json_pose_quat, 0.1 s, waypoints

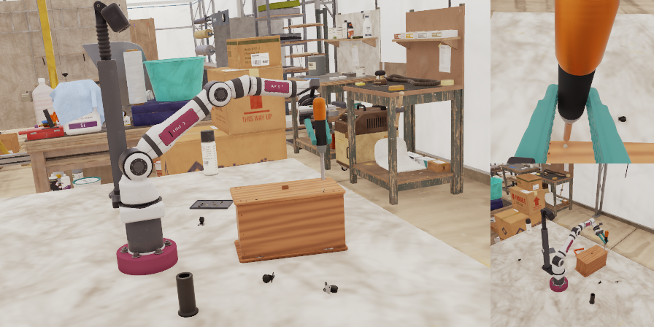R 488 -145 323, -17 -87 -46, -98 19 0, 29. Camera -60 -1504 608, 23 95 -22, 96 -25 -8
{"arm": {"position": [0.488, -0.145, 0.323], "rotation": [0.401, 0.544, -0.659, 0.330], "gripper": 0.029}}

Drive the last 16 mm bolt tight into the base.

{"arm": {"position": [0.488, -0.144, 0.317], "rotation": [0.402, 0.541, -0.660, 0.331], "gripper": 0.000}}
